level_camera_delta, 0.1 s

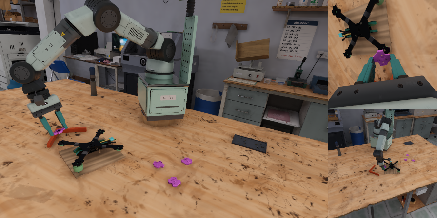R -376 362 641, 34 94 -1, -69 25 -68, 40. Camera 1220, 3 37 93, 100 -7 0

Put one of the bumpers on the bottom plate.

R500501500500500500490
